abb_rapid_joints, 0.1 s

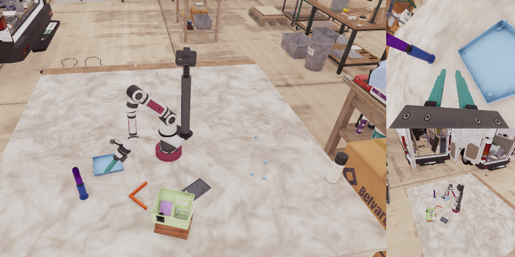R joints 16 34 144 24 -49 -119, 378 -140 72, 62 -32 -71, -78 -34 -53, 24. Camera 1042 869 1292, -65 -43 -63, -57 82 3
MoveAbsJ [16.0,33.7,143.5,24.3,-49.1,-119.0], vmax, fine, tool0;
g_MoveTo 23.9;

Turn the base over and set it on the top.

MoveAbsJ [15.1,38.6,143.9,32.3,-62.2,-123.4], vmax, fine, tool0;
g_MoveTo 28.9;
